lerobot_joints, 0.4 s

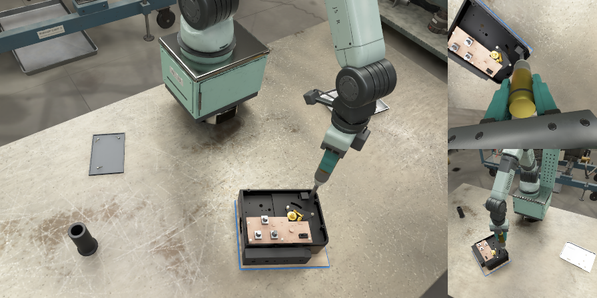R joints -8 31 -9 107 11 40 -27, 474 -9 239, 6 4 -100, -35 94 2, 33. Camera 662 -489 829, -46 40 -80, 57 82 8
{"j1.pos": -8.2, "j2.pos": 30.7, "j3.pos": -8.8, "j4.pos": 107.5, "j5.pos": 10.8, "j6.pos": 39.6, "j7.pos": -27.5, "grip.pos": 35}

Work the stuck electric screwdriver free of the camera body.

{"j1.pos": -6.7, "j2.pos": 32.1, "j3.pos": -7.8, "j4.pos": 107.0, "j5.pos": 12.0, "j6.pos": 40.0, "j7.pos": -29.0, "grip.pos": 0}
